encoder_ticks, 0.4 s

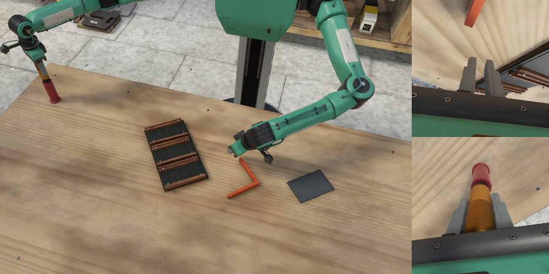R joints 55 72 -43 53 -106 94 6, 525 -797 174, 0 0 -100, -50 -87 0, 33. L joints 67 29 -81 80 101 -72 -77, 609 52 70, -23 -48 -85, 86 -50 5, 13. Torso joints 631. Base. Camera 1411 192 1122, -61 -19 -77, -30 95 0
2675,2866,1559,2648,837,3122,2113,33,2810,2375,1128,2953,3198,1232,1167,13,631,0,0,2048

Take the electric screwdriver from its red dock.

2771,2869,1562,2649,797,3211,2106,23,2810,2375,1128,2954,3198,1232,1167,13,631,0,0,2048
